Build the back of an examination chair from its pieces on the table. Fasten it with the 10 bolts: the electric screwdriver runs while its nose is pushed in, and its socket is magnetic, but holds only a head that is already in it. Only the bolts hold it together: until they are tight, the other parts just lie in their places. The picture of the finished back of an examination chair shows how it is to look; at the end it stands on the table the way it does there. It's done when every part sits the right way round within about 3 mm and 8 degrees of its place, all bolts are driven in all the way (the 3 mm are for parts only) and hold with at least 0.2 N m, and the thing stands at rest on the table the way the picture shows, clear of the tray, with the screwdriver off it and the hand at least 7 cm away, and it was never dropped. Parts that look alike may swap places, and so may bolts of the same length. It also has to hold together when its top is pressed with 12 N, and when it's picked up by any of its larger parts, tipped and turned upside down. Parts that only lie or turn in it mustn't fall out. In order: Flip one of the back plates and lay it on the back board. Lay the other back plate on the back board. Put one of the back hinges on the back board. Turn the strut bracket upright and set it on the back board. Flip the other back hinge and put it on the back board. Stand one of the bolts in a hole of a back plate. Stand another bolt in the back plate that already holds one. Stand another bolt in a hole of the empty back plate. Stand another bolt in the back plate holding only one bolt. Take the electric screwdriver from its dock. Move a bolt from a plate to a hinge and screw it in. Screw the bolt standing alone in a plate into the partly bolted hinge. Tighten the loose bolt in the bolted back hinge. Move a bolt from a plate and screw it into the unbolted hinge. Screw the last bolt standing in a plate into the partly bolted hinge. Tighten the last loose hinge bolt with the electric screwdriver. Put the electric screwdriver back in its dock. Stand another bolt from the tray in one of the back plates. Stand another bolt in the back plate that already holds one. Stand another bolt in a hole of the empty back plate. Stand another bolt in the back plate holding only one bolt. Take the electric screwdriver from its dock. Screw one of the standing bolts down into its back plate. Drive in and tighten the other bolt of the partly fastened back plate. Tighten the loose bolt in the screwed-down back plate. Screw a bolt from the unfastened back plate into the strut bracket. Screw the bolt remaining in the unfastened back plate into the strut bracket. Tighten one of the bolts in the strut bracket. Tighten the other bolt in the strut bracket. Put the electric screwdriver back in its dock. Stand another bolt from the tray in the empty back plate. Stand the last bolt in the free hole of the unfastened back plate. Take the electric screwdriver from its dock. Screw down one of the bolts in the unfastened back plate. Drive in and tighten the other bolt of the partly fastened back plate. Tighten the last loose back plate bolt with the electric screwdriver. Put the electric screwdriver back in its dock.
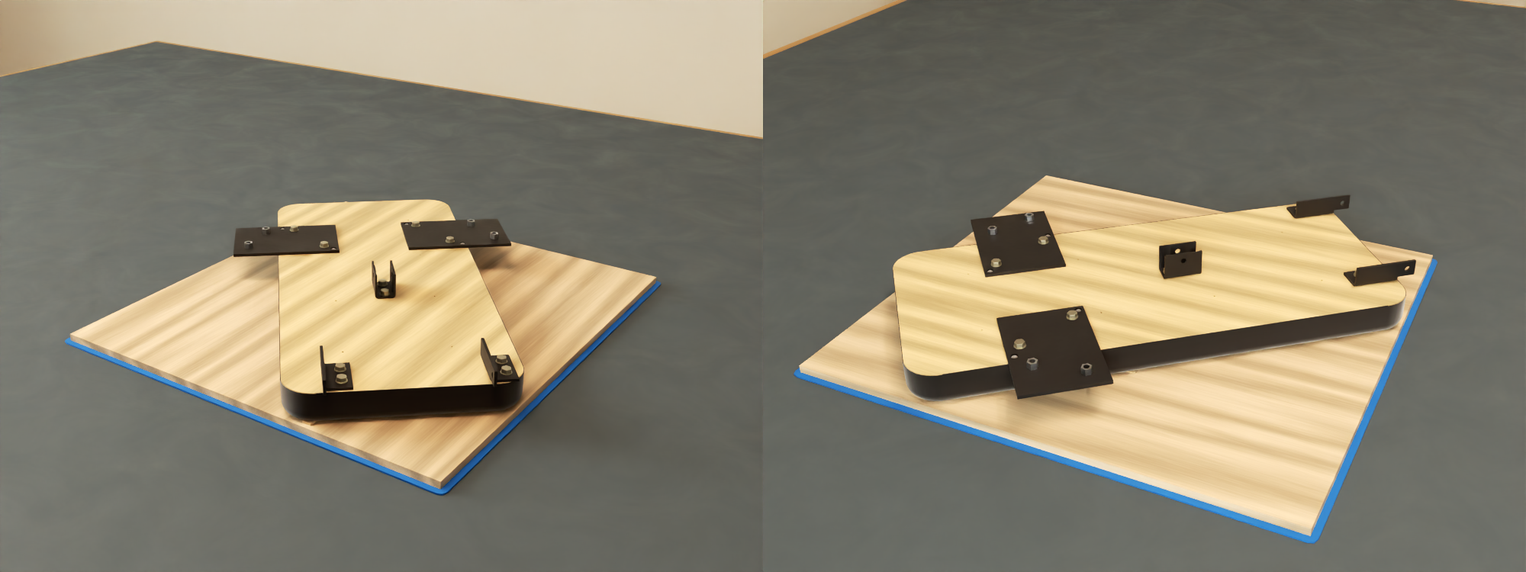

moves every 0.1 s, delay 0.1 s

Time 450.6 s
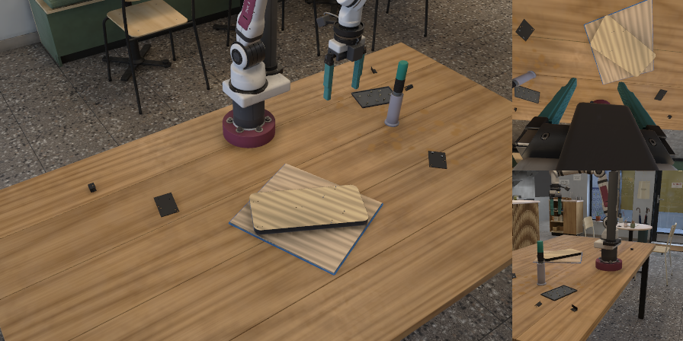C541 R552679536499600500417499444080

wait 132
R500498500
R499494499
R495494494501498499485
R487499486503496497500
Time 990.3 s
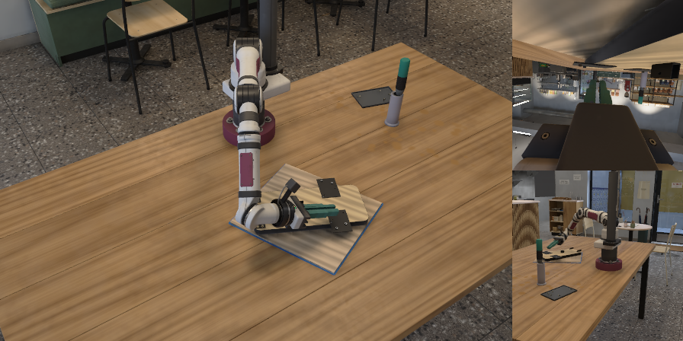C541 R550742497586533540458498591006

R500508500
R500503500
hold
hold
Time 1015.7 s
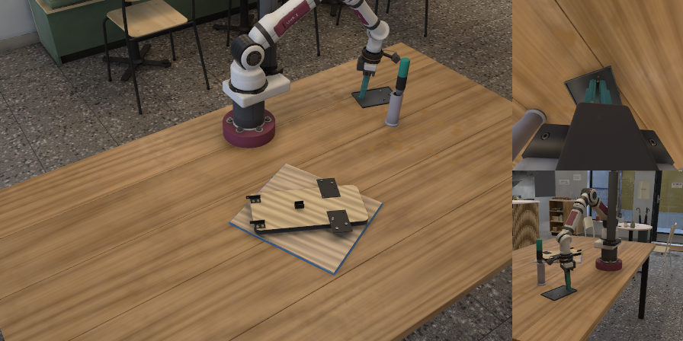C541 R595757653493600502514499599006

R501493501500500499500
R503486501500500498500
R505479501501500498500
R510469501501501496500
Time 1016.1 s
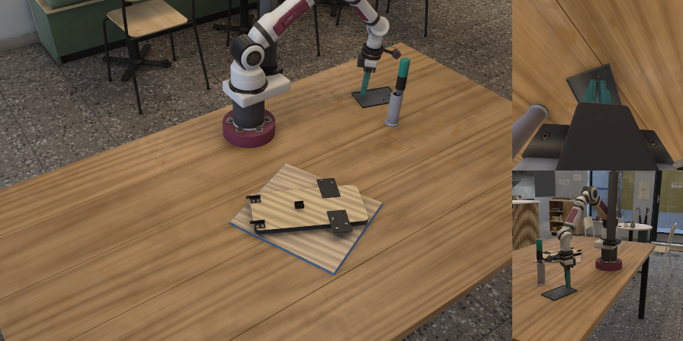C541 R595754653495600502514499599006

R514460499501502494500
R515454495501503493500
R513451491500504492500
R508452484498505493500
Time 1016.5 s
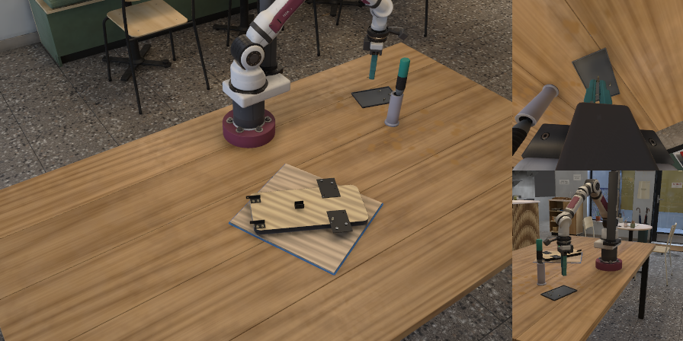C541 R601734652505600505517495598006

R503456475496507495500
R497464464493508499500
R489473454490510502500
R484479450488512504500
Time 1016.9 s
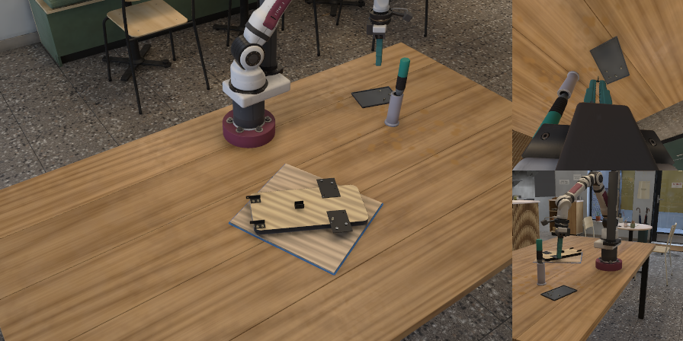C541 R601716639511599497527500596006

R481484449487513506500
R479488450486513507500
R478491451486513507500
R478493451486513506500
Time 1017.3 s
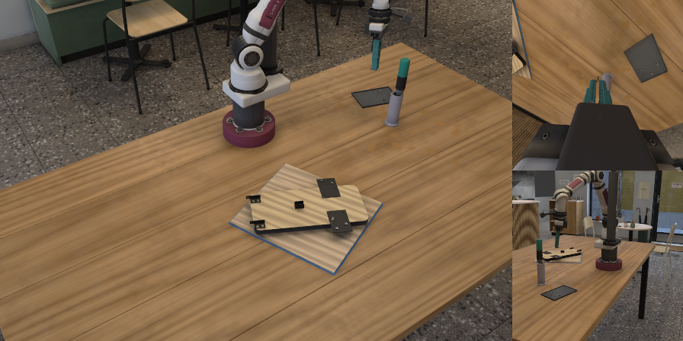C541 R593710617501598479544518588006

R478494452485514505500
R479496454485514504500
R480497455485513503500
R482497456485513502500
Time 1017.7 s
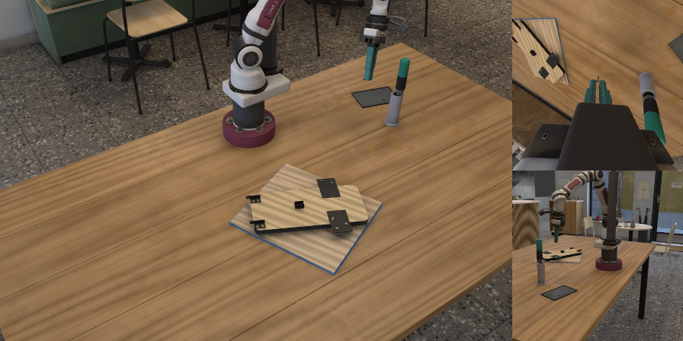C541 R584708596490591461559537572006

R483496456485513501500
R485495455485512499500
R487494454484511497500
R487494455484511496500
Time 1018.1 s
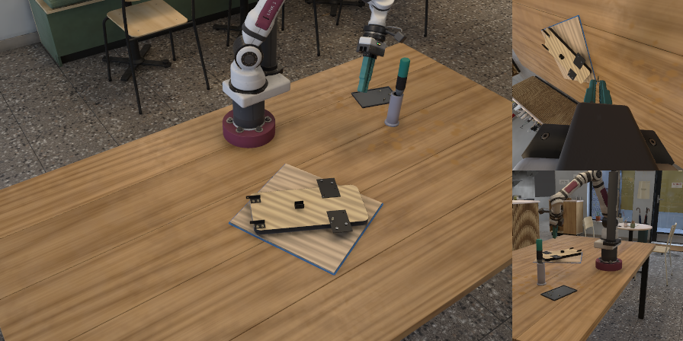C541 R577706577481582446571549550006

R486494456484511496500
R487494456484510495500
R488495456484509494500
R488495457484508492500
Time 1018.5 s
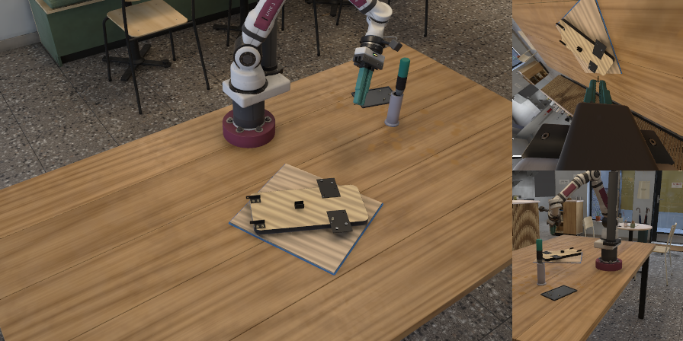C541 R572703557477570432581552527006

R488494459484508491500
R488493460484507491500
R488492460484506490500
R486492460485505489500
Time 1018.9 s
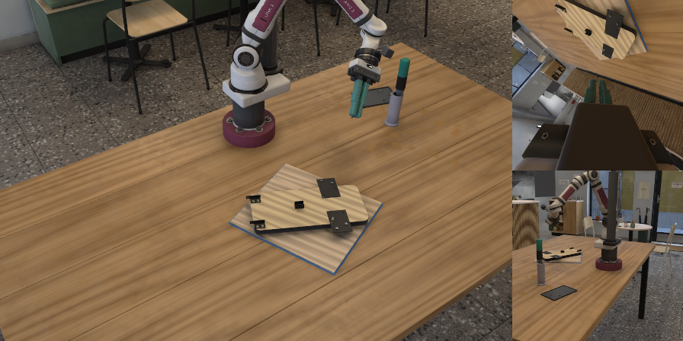C541 R566700539477556420589544506006

R485493461486504488500
R486493463486503487500
R489494464487502487500
R493506464488502487500
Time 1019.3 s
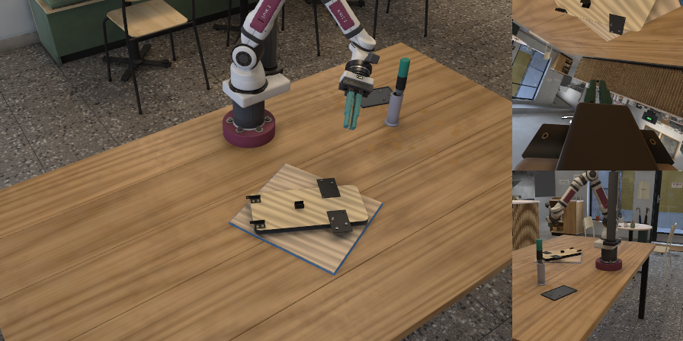C541 R560697523482543412596526493006

R497521464489501486500
R501535468491500489500
R504546475495500492500
R504552482497499494500
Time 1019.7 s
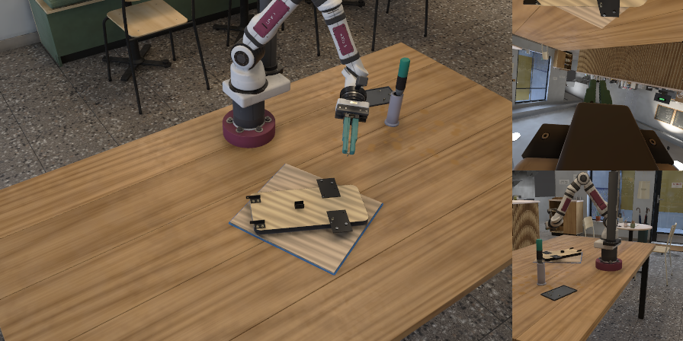C541 R559707508486532406599508488006

R503554488499498495500
R501554490501498496500
R500553491502498497500
R498546495
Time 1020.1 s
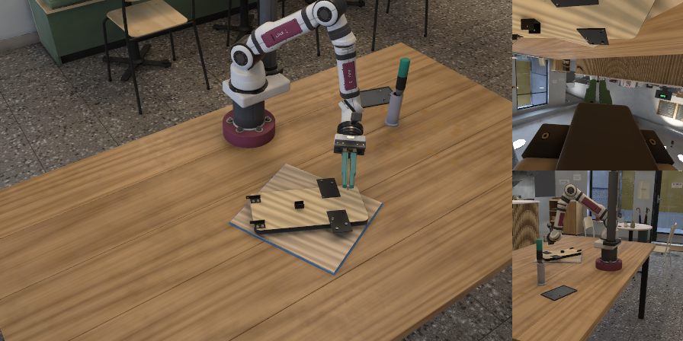C541 R559730502489531406599501489006

R498537498501499498500
R498526500
R499518502
R500510502
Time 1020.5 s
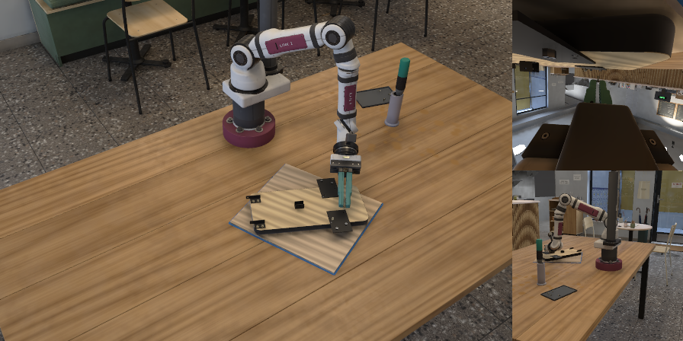C541 R559744501491532406599499490006

R500503501501500500500
hold
hold
hold
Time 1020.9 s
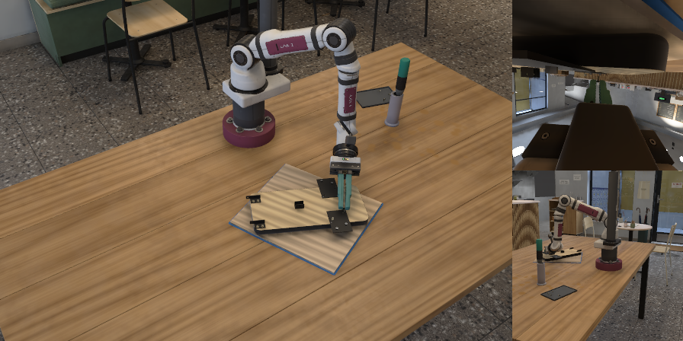C541 R559745502491533406599499490006

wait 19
R500501500
R500503500
R500504500
R500505500
hold
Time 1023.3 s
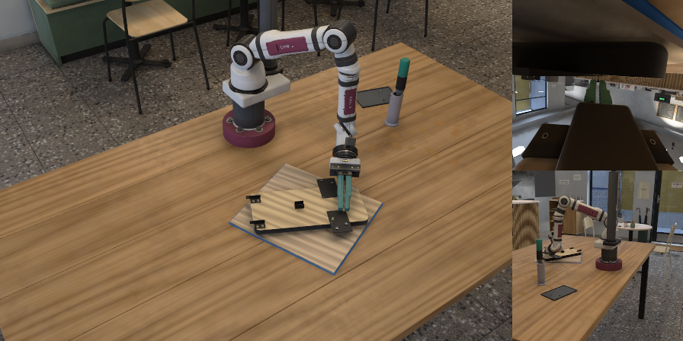C541 R559747502491533406599499490006

R500502500
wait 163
R500500500500500500515
R500500500500500500504
hold
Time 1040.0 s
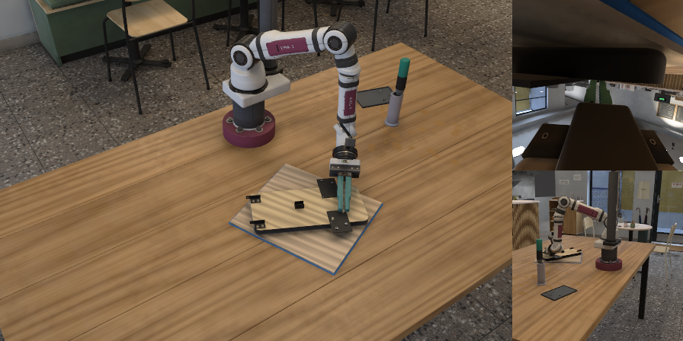C541 R559747502491533406599499490006

hold
hold
hold
hold
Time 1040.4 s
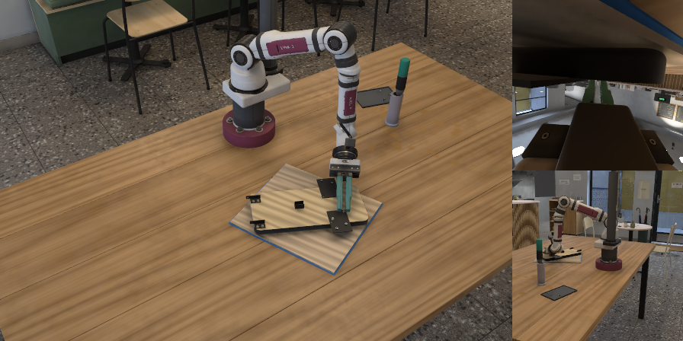C541 R559747502491533406599499490010

hold
R500498501
R501493502
R502485503500500500504
R503474501499500500500
R504465499498501500500
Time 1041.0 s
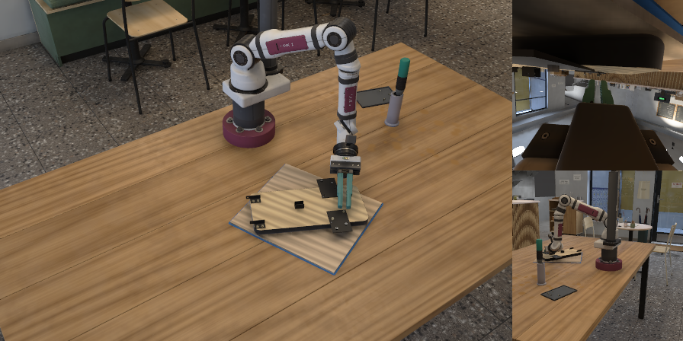C541 R559744503491533406599499490010

R504456499497502499497
R504450501497503498500
R503448506497503498500
R501449509497503497500
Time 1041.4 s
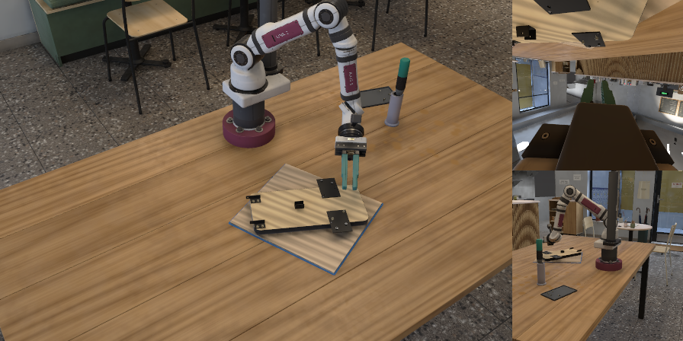C541 R561725503489531405599497488011

R499448510498503496500
R497447511498504495500
R495449512498505493500
R494451514499505491500
